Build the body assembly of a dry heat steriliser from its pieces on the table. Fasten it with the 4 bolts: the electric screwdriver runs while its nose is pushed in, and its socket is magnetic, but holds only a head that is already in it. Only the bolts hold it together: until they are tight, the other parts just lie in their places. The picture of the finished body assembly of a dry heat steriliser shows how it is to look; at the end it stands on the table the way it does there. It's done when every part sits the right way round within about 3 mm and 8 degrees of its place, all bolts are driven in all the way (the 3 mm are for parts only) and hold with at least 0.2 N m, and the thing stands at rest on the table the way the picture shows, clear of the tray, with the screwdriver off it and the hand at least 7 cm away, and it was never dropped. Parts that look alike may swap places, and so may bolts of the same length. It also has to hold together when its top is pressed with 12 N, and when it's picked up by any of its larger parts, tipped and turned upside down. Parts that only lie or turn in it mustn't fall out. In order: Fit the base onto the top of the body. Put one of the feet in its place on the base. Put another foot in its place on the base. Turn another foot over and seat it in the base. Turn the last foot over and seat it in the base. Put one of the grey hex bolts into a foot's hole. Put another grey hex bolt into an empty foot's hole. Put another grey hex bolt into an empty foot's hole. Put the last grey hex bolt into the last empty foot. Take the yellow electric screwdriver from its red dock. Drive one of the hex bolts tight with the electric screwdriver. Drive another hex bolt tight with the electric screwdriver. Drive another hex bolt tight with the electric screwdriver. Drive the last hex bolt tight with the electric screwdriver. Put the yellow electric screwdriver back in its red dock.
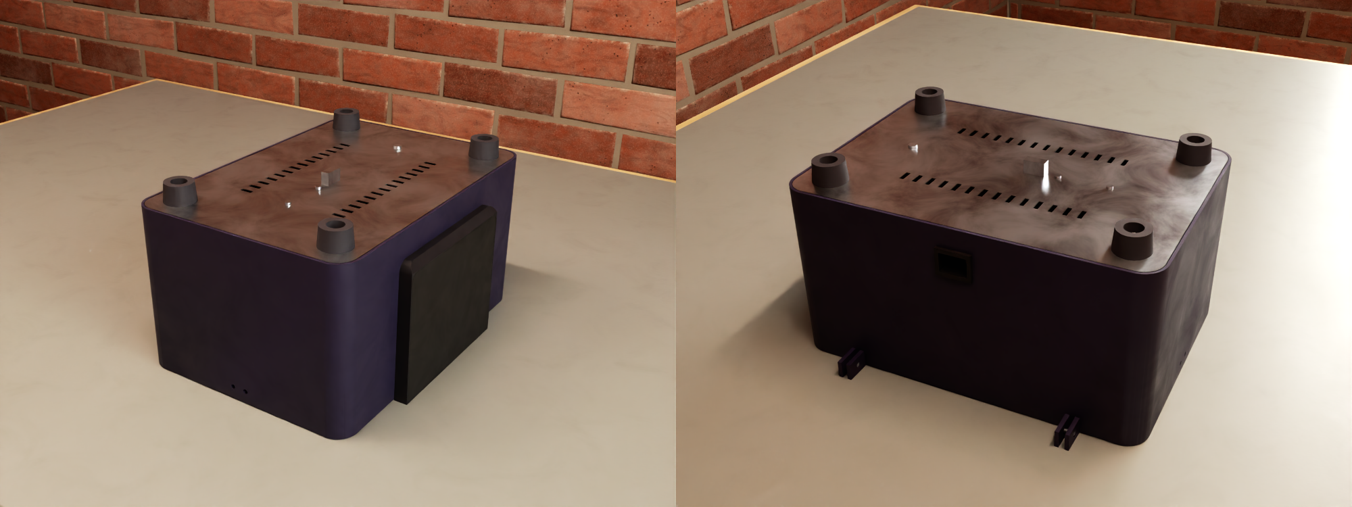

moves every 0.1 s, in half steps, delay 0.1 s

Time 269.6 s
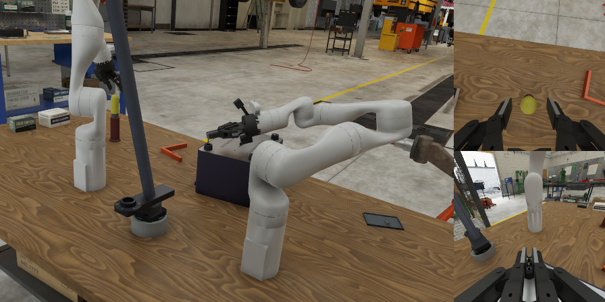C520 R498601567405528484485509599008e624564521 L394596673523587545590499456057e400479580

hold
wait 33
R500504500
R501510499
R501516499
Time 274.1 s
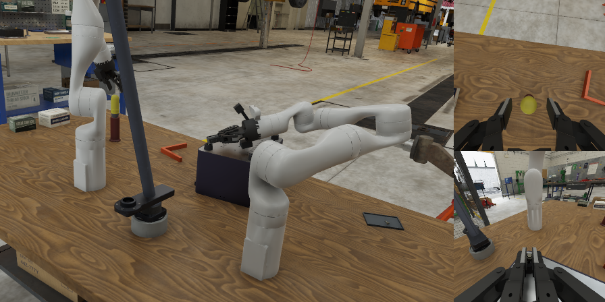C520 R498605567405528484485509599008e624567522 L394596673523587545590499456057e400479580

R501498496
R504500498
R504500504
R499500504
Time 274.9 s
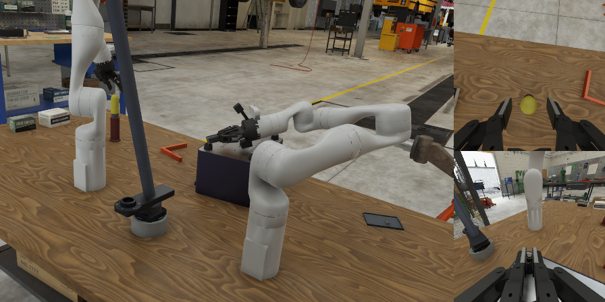C520 R498605567405528484485509599008e624567522 L394596673523587545590499456057e400479580

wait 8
R501502501
R503496500
R504494498
hold
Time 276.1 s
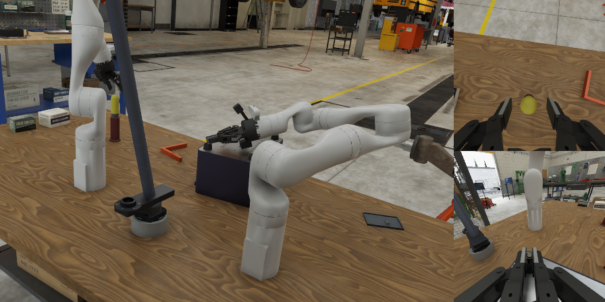C520 R498605567405528484486509599008e624567522 L394596673523587545590499456057e400479580

R503500500
R501504501
hold
R497504500
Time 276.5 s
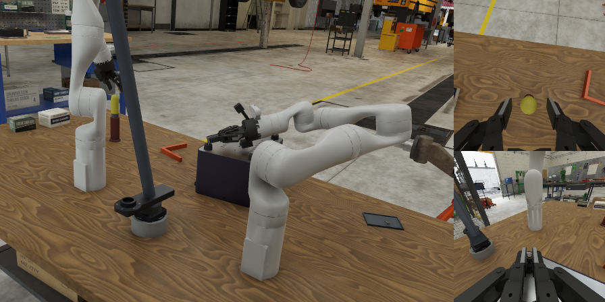C520 R498605567405528484485509599008e624567522 L394596673523587545590499456057e400479580

hold
R499504499
R500504497
R501504499
R503504500
R500504500
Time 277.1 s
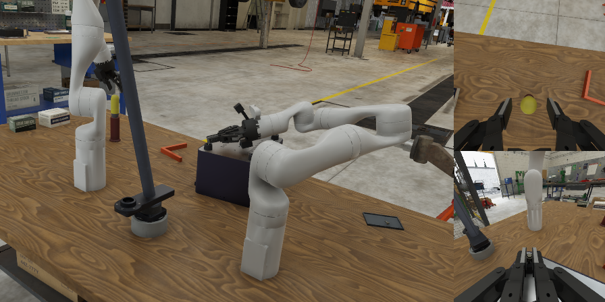C520 R498605567405528484486508599008e625567521 L394596673523587545590499456057e400479580

R499504501
R499506501
hold
R499508501
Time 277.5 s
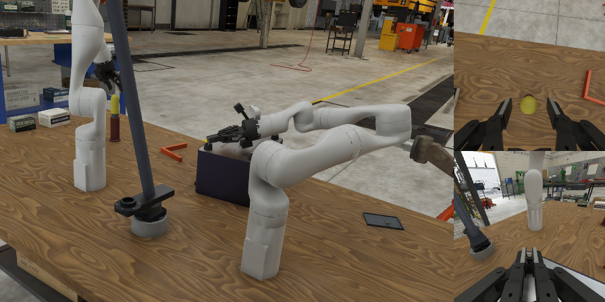C520 R498605567405528483485509599008e624567522 L394596673523587545590499456057e400479580

hold
hold
hold
hold
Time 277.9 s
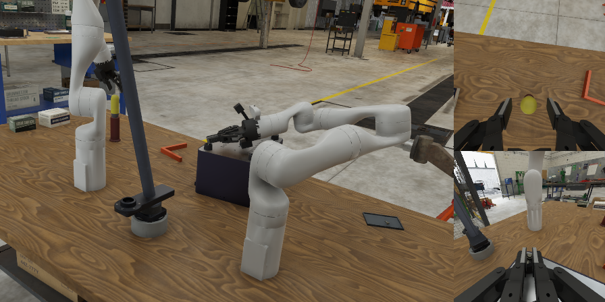C520 R498605567405528484486509599008e624568522 L394596673523587545590499456057e400479580

hold
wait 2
R500502500
R500498500
R501496501
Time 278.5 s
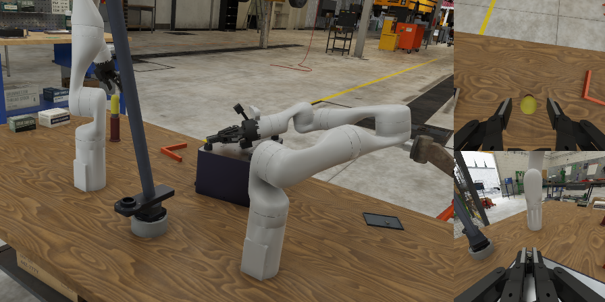C520 R498605567405528484486508599008e624567522 L394596673523587545590499456057e400479580

hold
R500500500
R500502500
R501504501
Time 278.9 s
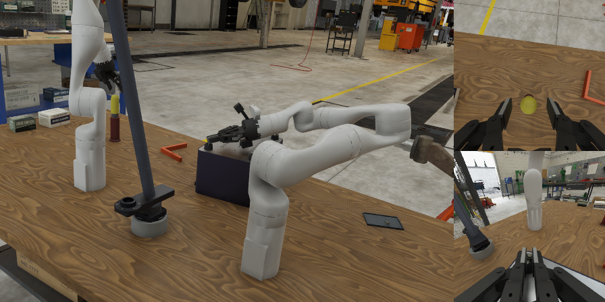C520 R498605568405528484485509599008e624567522 L394596673523587545590499456057e400479580

R499502501
hold
R499500499
R503500497
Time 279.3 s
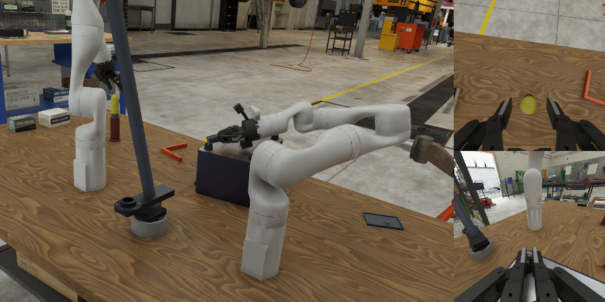C520 R498605568405528484485509599008e624567522 L394596673523587545590499456057e400479580

hold
R503500500
R499500501
R497500503
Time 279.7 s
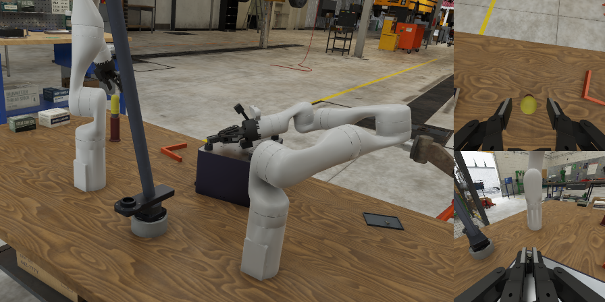C520 R498605567405528484485509599008e624567522 L394596673523587545590499456057e400479580

R495502503
R496504504
hold
hold
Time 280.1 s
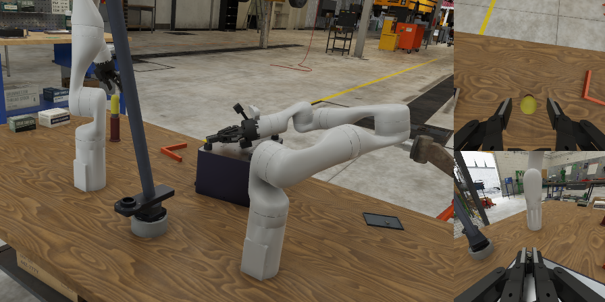C520 R498605568405528483485509599008e624567523 L394596673523587545590499456057e400479580

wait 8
R500502500
R499500499
R499496499
R499488499
R500482500
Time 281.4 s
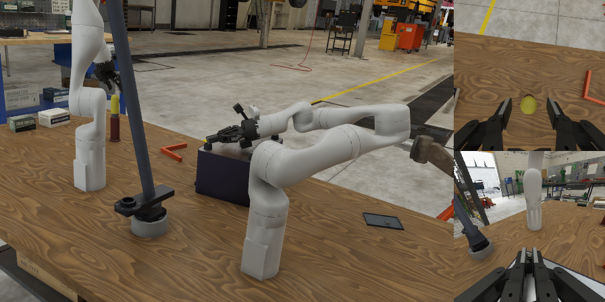C520 R498605568405528484486509599008e624567522 L394596673523587545590499456057e400479580

R501484501
R501486501
R500490500
R500492500
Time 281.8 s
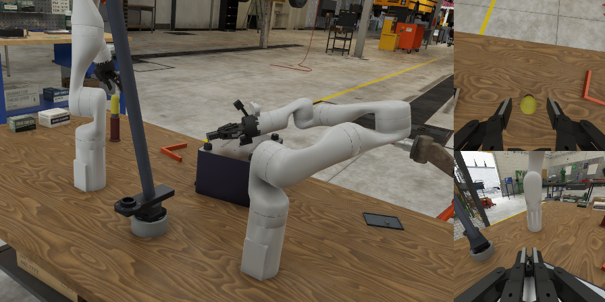C520 R498602568405528484485509599008e624564522 L394596673523587545590499456057e400479580

hold
hold
hold
hold
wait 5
